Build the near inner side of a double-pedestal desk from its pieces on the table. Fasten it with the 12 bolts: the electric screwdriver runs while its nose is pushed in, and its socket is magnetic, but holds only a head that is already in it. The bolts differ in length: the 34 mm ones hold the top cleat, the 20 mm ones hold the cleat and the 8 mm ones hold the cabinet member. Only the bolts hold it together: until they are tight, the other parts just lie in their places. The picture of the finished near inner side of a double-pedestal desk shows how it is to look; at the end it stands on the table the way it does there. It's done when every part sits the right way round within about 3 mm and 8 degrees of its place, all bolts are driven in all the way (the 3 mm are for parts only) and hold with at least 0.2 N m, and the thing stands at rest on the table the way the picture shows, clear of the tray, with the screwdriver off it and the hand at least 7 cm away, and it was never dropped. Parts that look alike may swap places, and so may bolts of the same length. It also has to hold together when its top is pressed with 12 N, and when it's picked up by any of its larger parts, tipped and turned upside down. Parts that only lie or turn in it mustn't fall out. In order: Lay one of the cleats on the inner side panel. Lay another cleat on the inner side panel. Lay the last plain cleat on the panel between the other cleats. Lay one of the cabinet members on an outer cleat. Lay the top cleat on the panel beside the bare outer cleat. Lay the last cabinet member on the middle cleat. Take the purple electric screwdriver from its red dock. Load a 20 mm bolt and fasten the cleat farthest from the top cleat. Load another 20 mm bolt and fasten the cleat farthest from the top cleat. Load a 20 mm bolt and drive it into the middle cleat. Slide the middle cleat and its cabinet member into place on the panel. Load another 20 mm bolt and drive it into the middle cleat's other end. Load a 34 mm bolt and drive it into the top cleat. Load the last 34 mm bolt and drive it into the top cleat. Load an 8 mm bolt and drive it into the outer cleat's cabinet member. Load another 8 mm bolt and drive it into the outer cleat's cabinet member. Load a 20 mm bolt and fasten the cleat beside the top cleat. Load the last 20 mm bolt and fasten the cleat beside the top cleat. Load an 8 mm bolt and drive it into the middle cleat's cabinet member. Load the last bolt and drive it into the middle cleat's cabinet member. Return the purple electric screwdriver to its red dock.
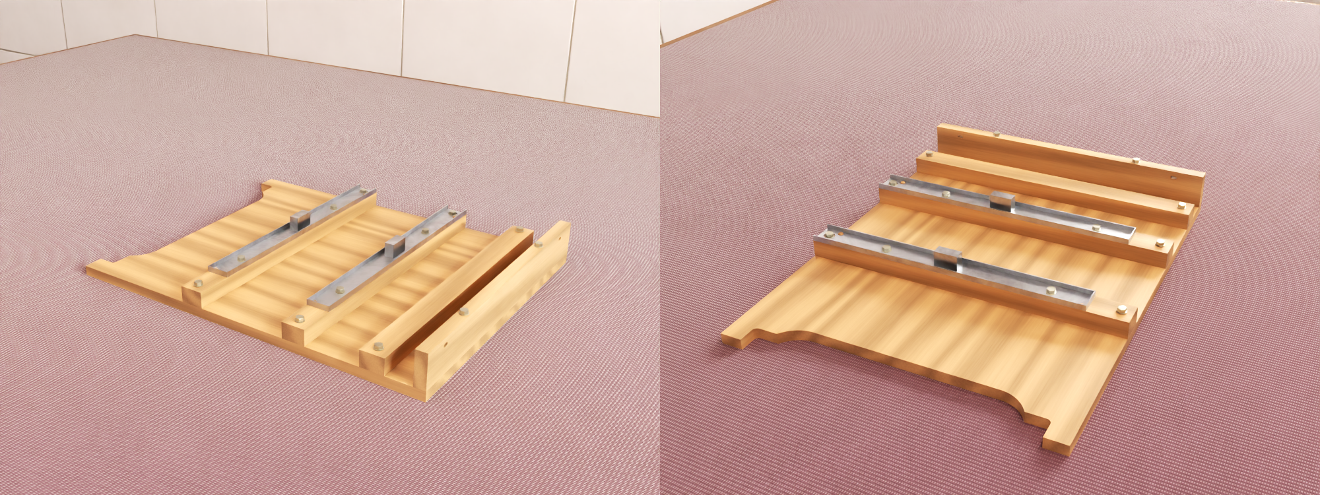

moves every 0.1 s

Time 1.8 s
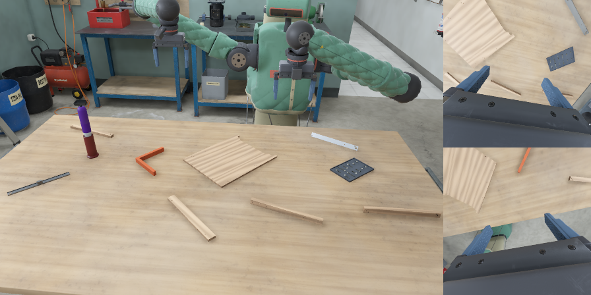C532 R453609576500600500400500510110e408568692 L567618517501600501599499490110e677616545

R501498501 L501499501
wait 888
R501499501
hold
hold
Re498493494 Le499498499
hold
R502499502e497490494 Le500496499
hold
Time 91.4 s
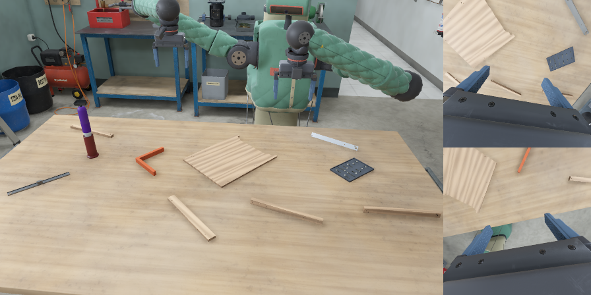C532 R453609576500600500400500510110e407566692 L567618517501600501599499490110e678614545

Re497489494 L501498501e499495499
Re497489493
R501497501e496485493 L501498501
Re496488493
Re497488493
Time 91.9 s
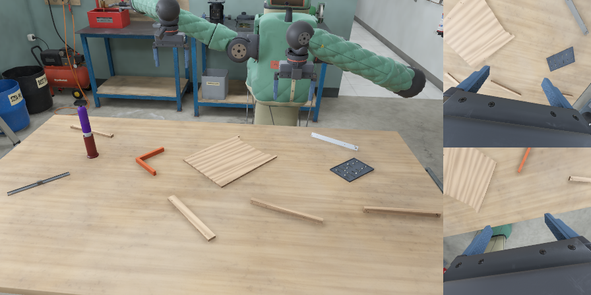C532 R454609576500600500400500510110e404562692 L567618517501600501599499490110e680610545

Re497487493
R501498501e497485493
Re497485493
Re497485493
Re497484493
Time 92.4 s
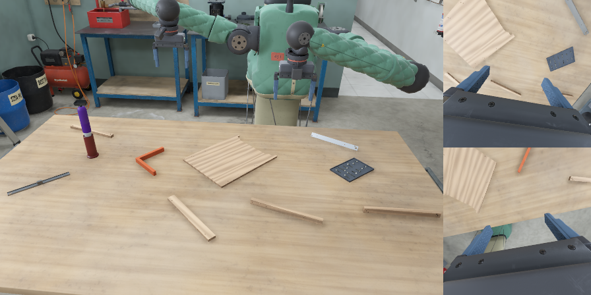C532 R453609576500600500400500510110e402556691 L567618517501600501599499490110e682605546

Re497483492 Le499492500
Re497483492 Le499492500
Re497483492 Le499492500
Re498482492 Le499491501
Re498482492 Le499491501
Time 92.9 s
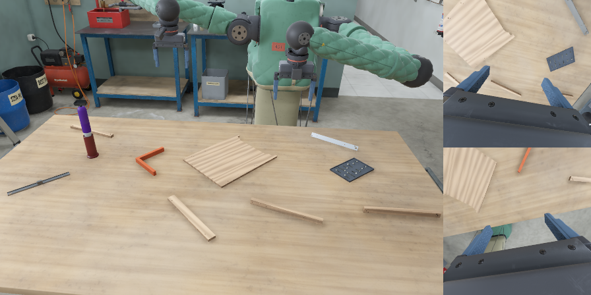C532 R454609576500600500400500510110e400549690 L567618517501600501599499490110e684600546

Re498481492 Le499491501
Re498482492 Le499492501
Re499482491 Le499491501
Re499481491
Re499481491
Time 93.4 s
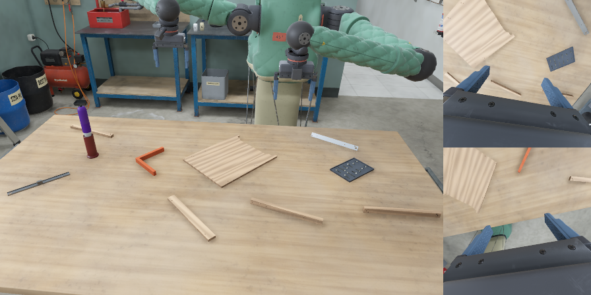C532 R454609575500600500400500510110e398542689 L567618517501600501599499490110e685594547

Re500482491
Re500483491
Re500484492 L501498501
R501497502
Re501485491 Le496496500
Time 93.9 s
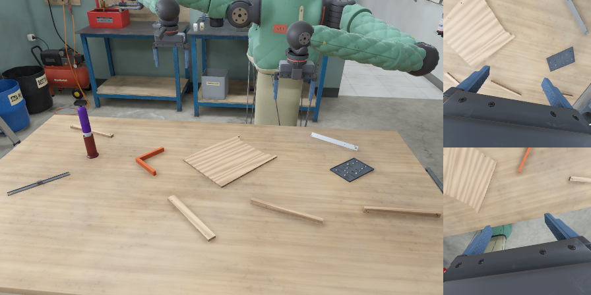C532 R454609576500600500400500510110e398536688 L567618517501600501599499490110e686590548

hold
Re500483491 L501496501e496494500
R501498502
hold
Re501490492
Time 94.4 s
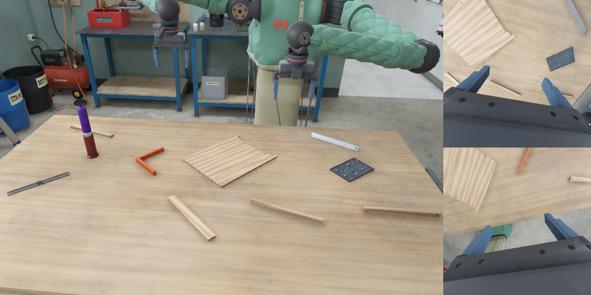C532 R454609576500600500400500510110e397533687 L567618517501600501599499490110e687588549

L501497501
hold
hold
hold
hold
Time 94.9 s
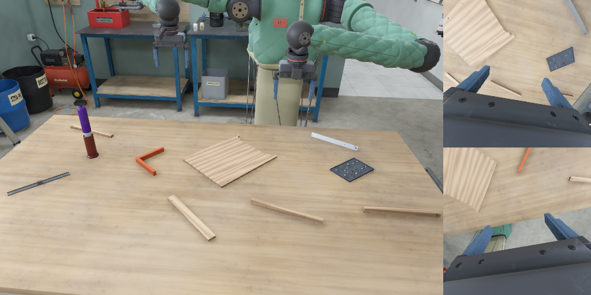C532 R454609575500600500400500510110e397532686 L567618517501600501599499490110e687587549

hold
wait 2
B500497500
B501491500
B503483500
B505475500
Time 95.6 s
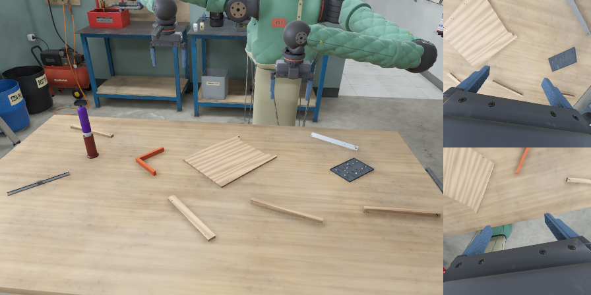C532 R449608575499600500400499509110e393532687 L563617517501600501599499490110e683587548

B506467500
B506462500
B507456500
B508453499
B508450499
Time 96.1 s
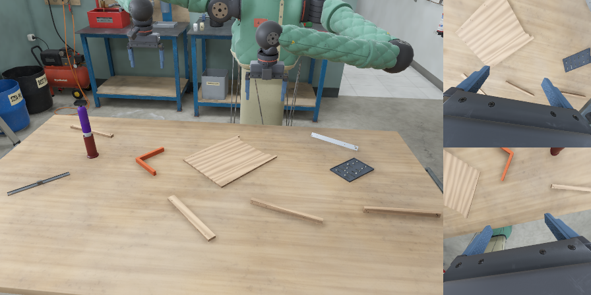C532 R426609574500600500400500510110e373532685 L540617515501600501599499490110e662587547

B508449500
B508451500
B508452499
B507455499
B506462500
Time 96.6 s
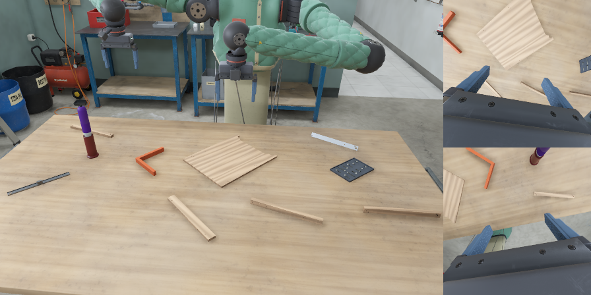C532 R401609572500600500400500510110e348531684 L515618514501600501599499490110e637587545

B506468500
B505475500
B503483500
B501492500
hold
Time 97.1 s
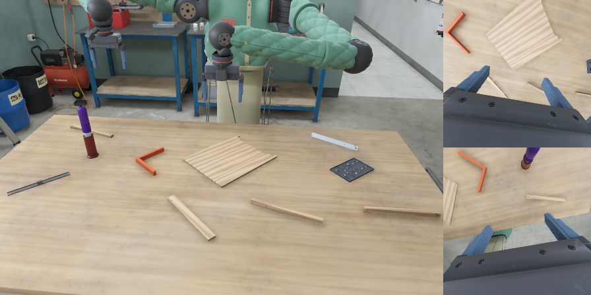C532 R392609571500600500400500510110e336531682 L505618513501600501599499490110e626587545

hold
hold
hold
hold
hold
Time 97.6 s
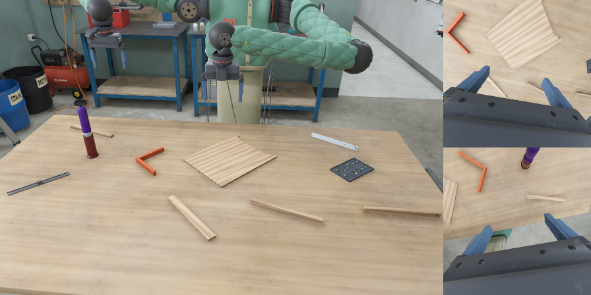C532 R392609572500600500400500510110e336532683 L505618513501600501599499490110e625587544

hold
hold
hold
hold
hold
hold
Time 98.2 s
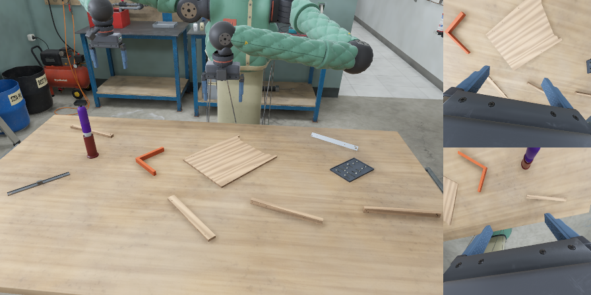C532 R392609572500600500400500510110e336532683 L506617513501600501599499490110e625587544

hold
hold
R500498502500501500500
R499498502500502500500
R497498503500502500500
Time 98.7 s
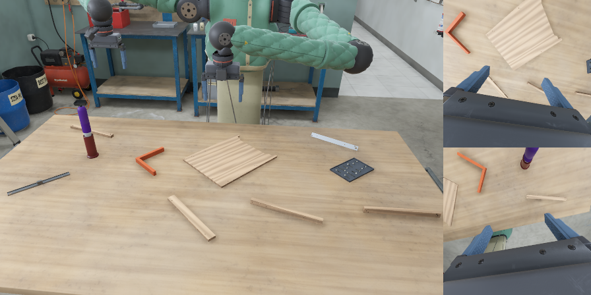C532 R392609572500600500401500511110e336532683 L506617513501600501599499490110e626587544

R496498503500502501500e502493496
R496498504500503501500
R496498504499504501500e502492497
R495498504499505500500
R494498504500505500500e502493498
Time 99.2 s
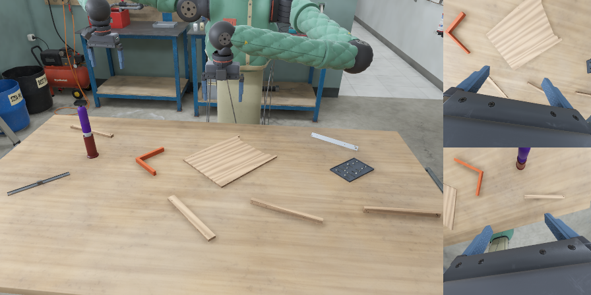C532 R389609572499600500401499517110e336532685 L506617513501600501599499490110e625587545

R493499504500505501500
R492499504500505501500e502493499
R491499505500506501500
R491499506499507501500
R491499506499508501500e500498501
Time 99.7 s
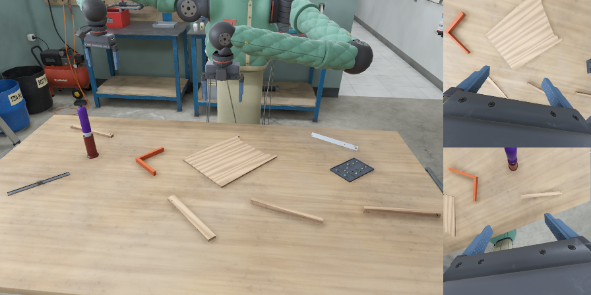C532 R385609574498600500404498527110e336532689 L506618513501600501599499490110e625587544

R490499506500508501500
R489499506500508501500
R489500506499508501500
R489499506499509501500e499506503
R489499507500509500500e498510503
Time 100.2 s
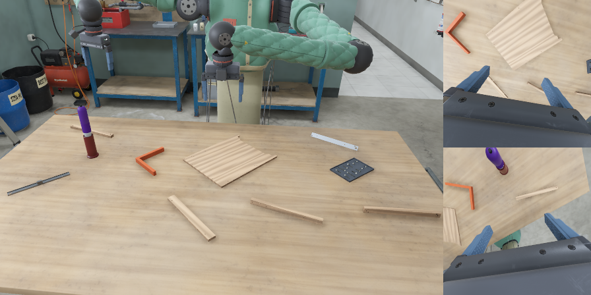C532 R378610576497600499410498543110e337530693 L506618513501600501599499490110e626587545

R489500507500509500500e497511503
R488501507499510501500e497511503
R489502507499510501500e497513503
R489502508500510500500e496516503
R489502507500510500500e496518503
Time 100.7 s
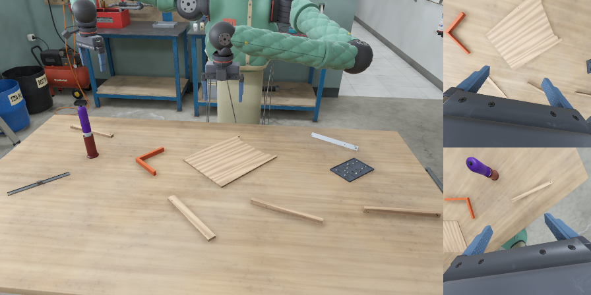C532 R372611579497600499419498559110e337531698 L506617513501600501599499490110e626587545

R489502507499511501500e496518503
R489503507499511501500e496520504
R489502507499511500500e496519503
R489504507500511500500e496520502
R490504507500511500500e496520502
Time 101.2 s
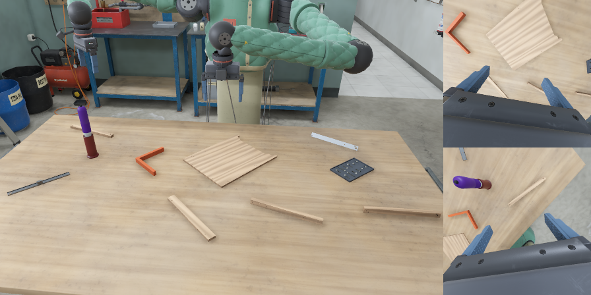C532 R366614582496600499433498574110e336535703 L506617513501600501599499490110e626587544

R490505507500512500500e496521502
R490504507499512500500e496519502
R491505507499511500500e496519502
R492506506499511500500e496519500
R493507506500511500500e496520499
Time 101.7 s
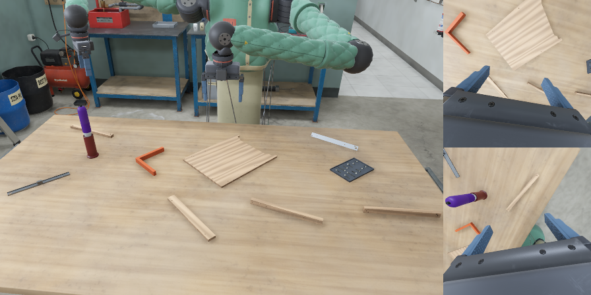C532 R361617585496600498448500585110e336540708 L506618513501600501599499490110e626587545

R492506505500511500500e497519499
R493506505500511499500e497518499
R493507505500512499500e497518499
R494507505499511500500e497517499
R494508505499511500500e497518498
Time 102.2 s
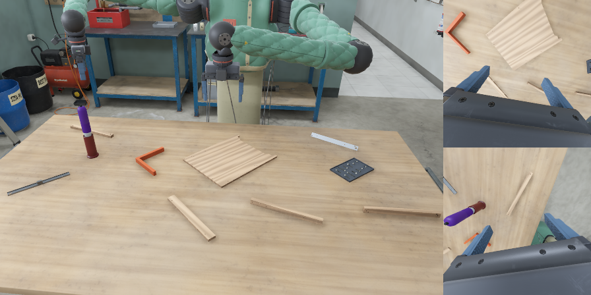C532 R357623587497600498468501595110e336546711 L506618513501600501599499490110e626587544

R495506504500511500500e497517497
R496507504500510499500e497516496
R497509503500510499500e497517496
R497507502500510500500e498514495
R497509503500510500500e498515495
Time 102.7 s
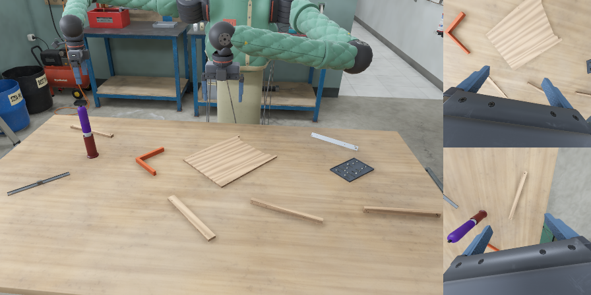C532 R354628589498600499487501599110e335552713 L506618513501600501599499490110e626587545

R497507503500510500500e498515496
R498504501500509499500e497512494
R498508502500508499500e497514493
R498506501500508500500
R499507502500509500500e498511493
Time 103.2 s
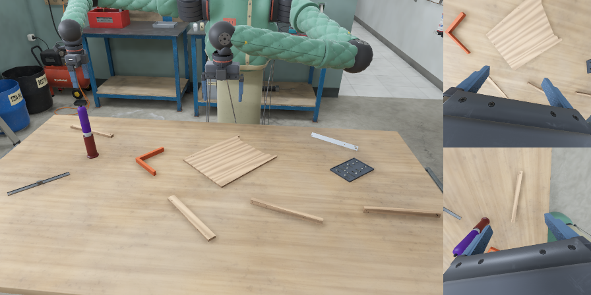C532 R352632589499600499503501600110e335557714 L505617513501600501599499490110e626587545

R500507501500509500500
R500506500500508500500e498513493
R500505500500507500500
R500505500500507500500e498512492
R500504500500507500500 Le495497499
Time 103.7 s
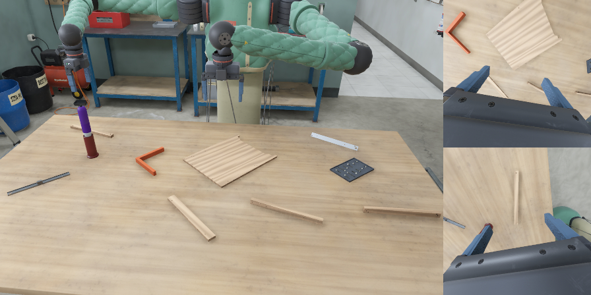C532 R352636588499600499518501598110e335562713 L506618513501600501599499490110e625588544

R501505500500506499500e498511492
R501504500500506500500 Le495498499
R501506500500506500500e498515492
R500502499500505500500 Le495496499
R501505500500505500500e498513492
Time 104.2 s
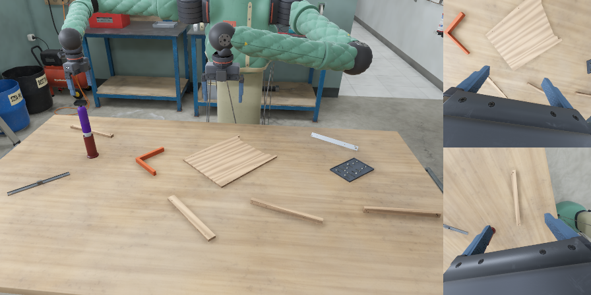C532 R352639588500600500528500596110e334564712 L506617513501600501599499490110e626588544

R501501500500505500500 Le495497500
R501504501500504500500e498513493
R500500500500504500500 Le495497500
R501503500500503500500e498512492
R501499499500503500500 Le495497499
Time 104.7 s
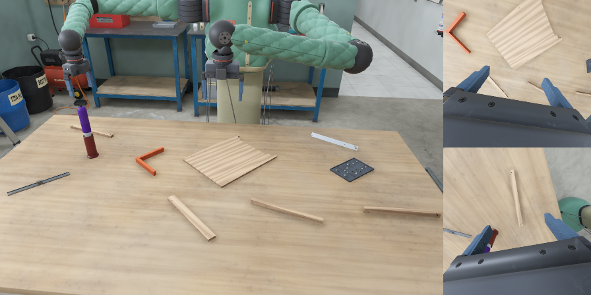C532 R352641587500600500535500594110e334566712 L506617513501600501599499490110e625587544

R501503501500503500500e499511492
R501499500 Le495496499
R502502501500502500500e499509492
R501497500500502500500 Le495497500
R501501501e499509493
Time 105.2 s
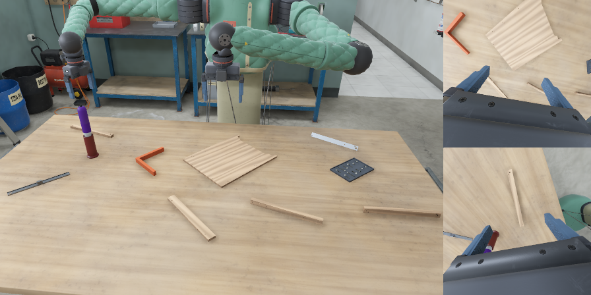C532 R351642587500600500538500592110e334568711 L506617513501600501599499490110e626588544

R501497500 Le495497500
Re499507493
Le495497500
Re499507493
Le495497499
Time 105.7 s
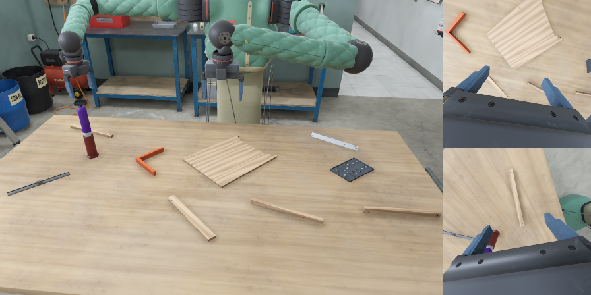C532 R352642587500600500538500592110e334567711 L505617513501600501599499490110e625587544

R501500502500501500500e499507493
Le495497499
hold
hold
hold
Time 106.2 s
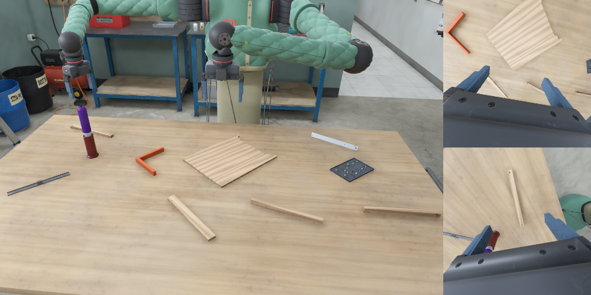C532 R352643587500600500539500592110e334567711 L506618513501600501599499490110e626587544

hold
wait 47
R501500501 L501499502500500501500
R501505501 L498499504502502504500
R501513501500500501460 L495500507504504508460
R502524501500500501460 L490500510506506514460
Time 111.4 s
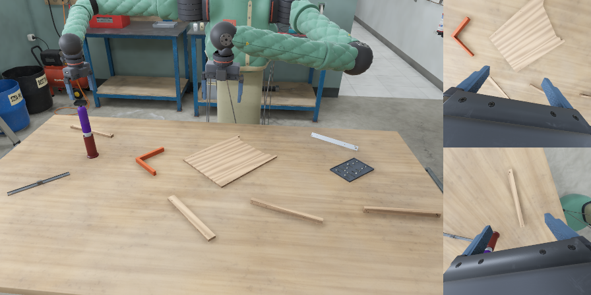C532 R351644587500600500539500592110e334567711 L505618514497600503599503488110e627589545

R502536501500499500460 L484501514509509521460
R501546501500499500460 L479501520512512528500
R501552501500500500470 L475501524513514534460
R501551501 L473499525513514538471
R502545501 L475498523511512537500
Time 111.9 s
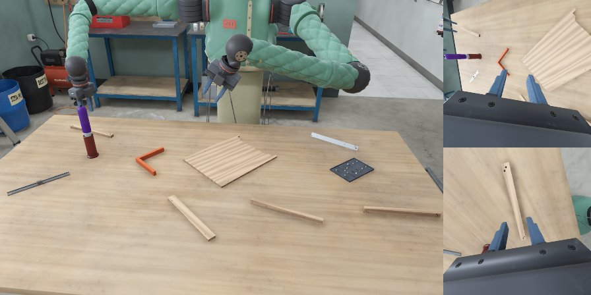C532 R352670587500600500539499592039e333568703 L493618524451583529579556473041e632612553

R501536502 L479497520509510533500
R501525501 L484497517507508527500
R500514501 L489497513505505519500e491533515
R501508501 L493498509503503513500
hold
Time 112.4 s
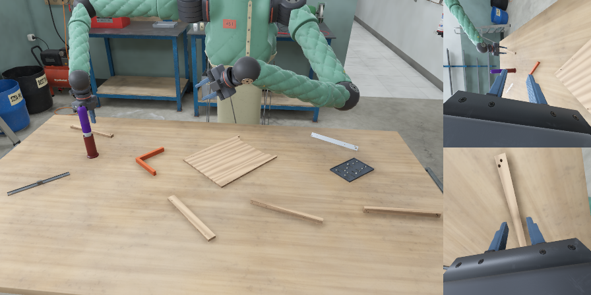C532 R352682587500600500539500592039e332569698 L485618531427553544546585474041e630634563

hold
hold
R501498501
hold
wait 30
R501498501500500501496
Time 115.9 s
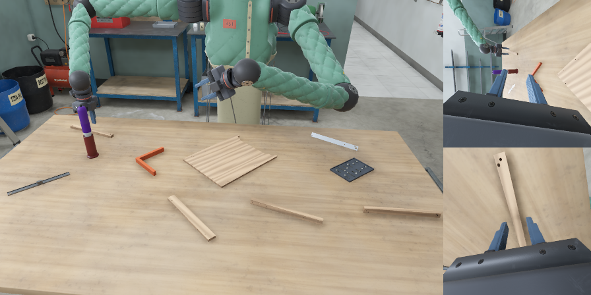C532 R352683587500600500539500592039e332569698 L484618532426551545543586474041e630634563

R501500500
R501503500
R501507500
R500511500
R500512500
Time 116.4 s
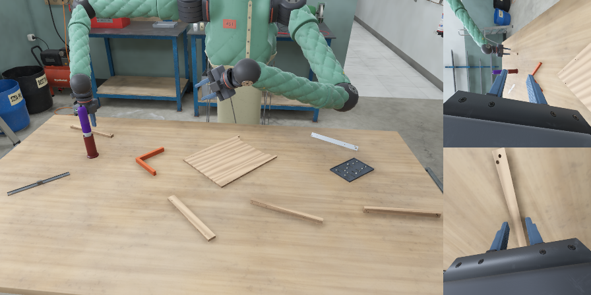C532 R352687587499600500538500592035e332570696 L484618532426551545543586474041e630634563

R500511501
R500508501
R501505501
hold
hold
